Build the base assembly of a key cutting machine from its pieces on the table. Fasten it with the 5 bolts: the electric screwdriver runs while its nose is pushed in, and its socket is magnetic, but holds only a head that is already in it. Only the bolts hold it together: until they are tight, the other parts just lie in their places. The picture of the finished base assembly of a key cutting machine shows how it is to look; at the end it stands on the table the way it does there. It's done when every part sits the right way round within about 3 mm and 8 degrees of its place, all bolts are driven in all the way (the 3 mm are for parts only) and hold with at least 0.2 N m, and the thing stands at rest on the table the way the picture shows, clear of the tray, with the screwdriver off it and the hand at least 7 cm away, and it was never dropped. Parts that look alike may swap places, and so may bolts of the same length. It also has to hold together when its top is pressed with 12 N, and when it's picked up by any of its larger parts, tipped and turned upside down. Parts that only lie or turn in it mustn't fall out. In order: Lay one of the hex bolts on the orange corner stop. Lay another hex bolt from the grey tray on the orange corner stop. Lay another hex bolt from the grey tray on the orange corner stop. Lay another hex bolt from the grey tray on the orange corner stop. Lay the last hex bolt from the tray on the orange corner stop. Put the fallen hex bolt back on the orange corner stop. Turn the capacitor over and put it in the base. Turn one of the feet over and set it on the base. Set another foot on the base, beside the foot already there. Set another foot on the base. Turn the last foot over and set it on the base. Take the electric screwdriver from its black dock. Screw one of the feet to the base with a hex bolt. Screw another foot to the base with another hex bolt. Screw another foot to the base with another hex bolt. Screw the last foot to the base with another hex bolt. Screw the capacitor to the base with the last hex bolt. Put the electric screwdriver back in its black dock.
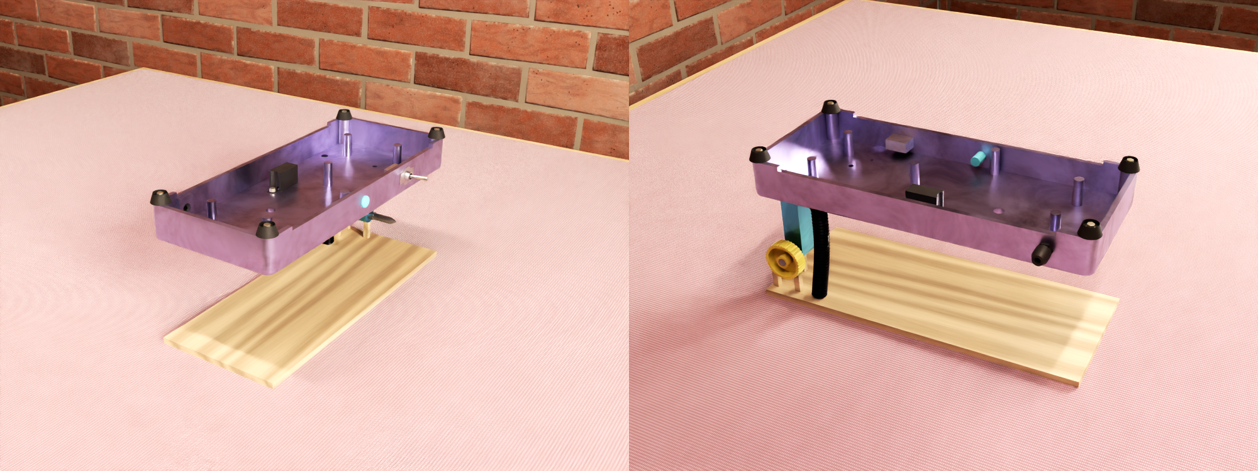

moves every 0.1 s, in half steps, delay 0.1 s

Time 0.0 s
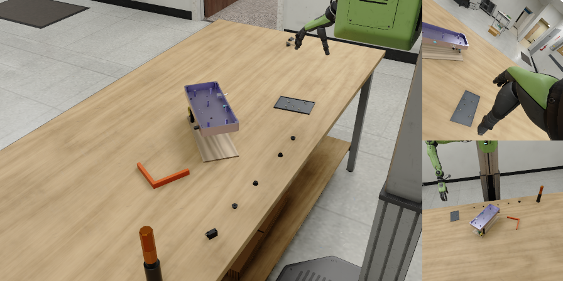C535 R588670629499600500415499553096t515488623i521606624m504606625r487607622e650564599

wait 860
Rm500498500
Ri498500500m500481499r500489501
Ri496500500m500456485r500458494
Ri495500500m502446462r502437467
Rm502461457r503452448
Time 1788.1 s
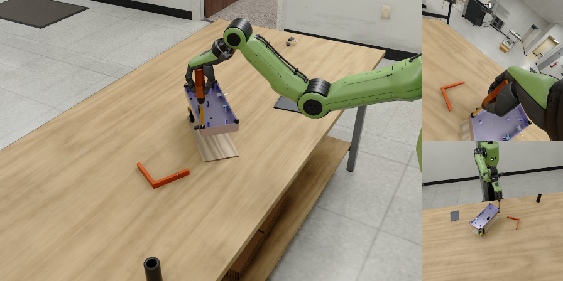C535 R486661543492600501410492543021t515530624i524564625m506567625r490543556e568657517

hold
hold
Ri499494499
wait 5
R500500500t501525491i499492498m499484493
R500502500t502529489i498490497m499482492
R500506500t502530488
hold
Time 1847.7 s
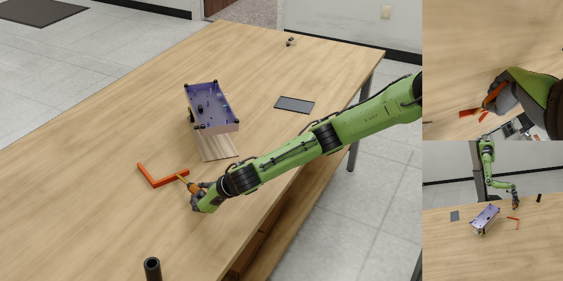C535 R482721495449527581462578450020t516531624i524564625m507567625r490543556e576681503

R497502507
R495502509m498480491
R495502509
hold
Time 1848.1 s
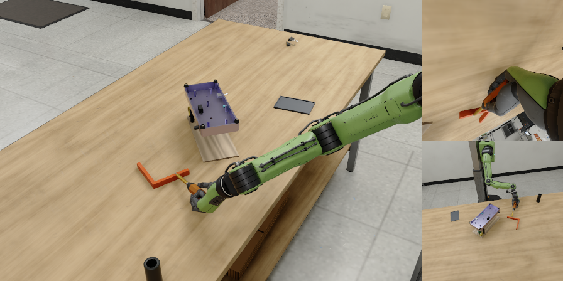C535 R482721495449527582461577450020t515531624i524564625m507567625r490543556e576681503

hold
hold
R499500502
hold
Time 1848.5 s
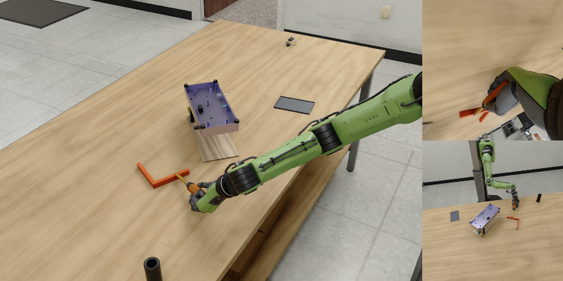C535 R482721496449527582461577450019t515531624i524564625m506567625r490543556e575681503

R499500504
hold
hold
hold
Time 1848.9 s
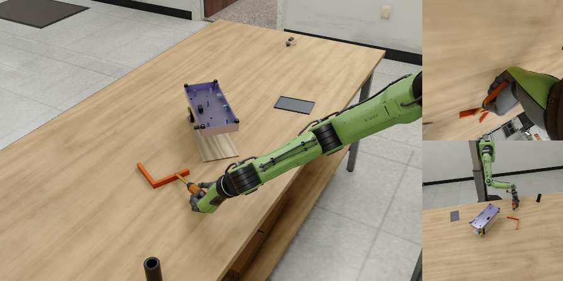C535 R482721495449528582461577450019t515531624i524564625m506567625r490543556e576681503

hold
hold
hold
hold
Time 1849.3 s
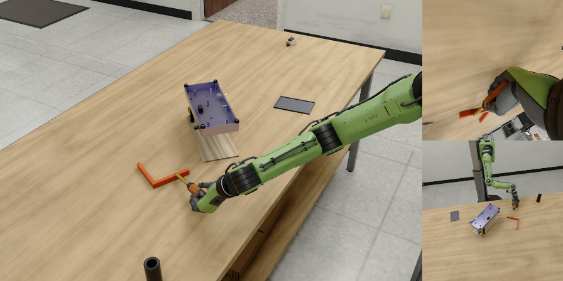C535 R482721495449528582461577450019t515531624i524564625m506567625r490543556e576681503

hold
hold
hold
hold
Rt500527489
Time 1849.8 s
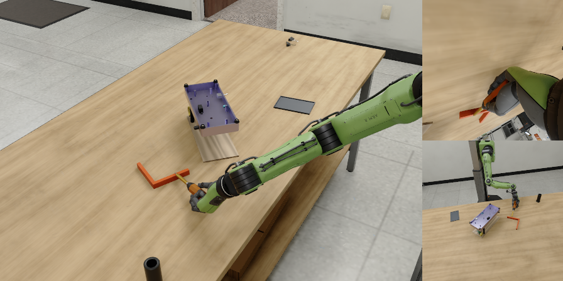C535 R482721495449528582461577450019t515531624i524564625m506567625r490543556e576681503

hold
hold
hold
hold
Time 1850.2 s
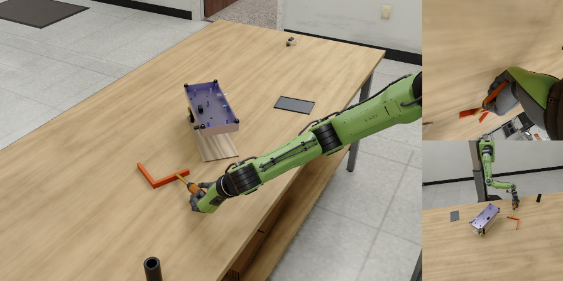C535 R482721495449528582461577450019t515531624i524564625m506567625r490543556e576681503

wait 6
Ri499489496
hold
Rm499481492
Ri498490497
hold
hold
hold
R499500504503500499500
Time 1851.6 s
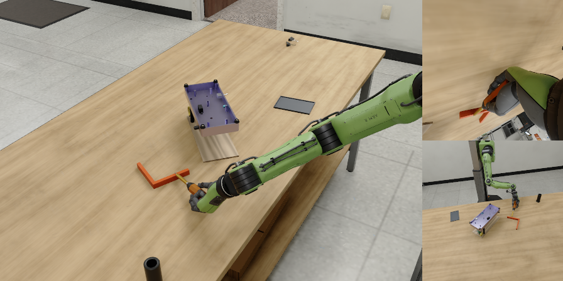C535 R482721495449528582461577450019t515531624i525563625m505567625r490543556e576681503

hold
hold
R498500506
R495500507
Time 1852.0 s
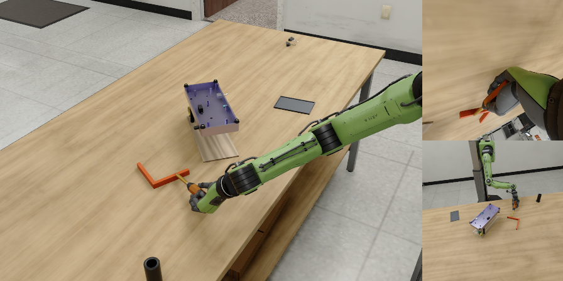C535 R482721495449527582462578450019t515531624i525564625m505567625r490543556e576681503

hold
Ri498489497m501481492
R499498504
R499496504t499526490
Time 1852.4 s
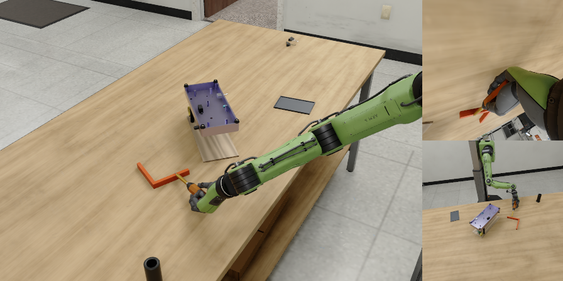C535 R482721495449527582462578450019t515531624i525564625m505567625r490543556e575681503

Rt499527489
R498496506499502502500
R499496504
hold
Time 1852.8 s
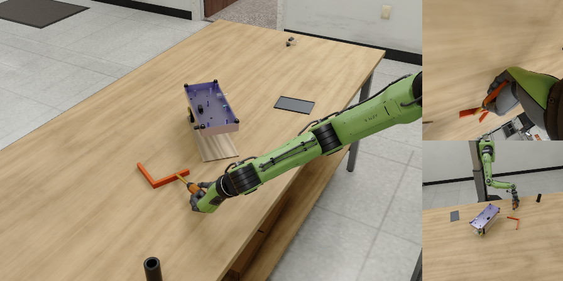C535 R482721495449528582461577450019t515531624i525563625m507568625r490543556e575681503

R500498506t501527489
hold
hold
hold
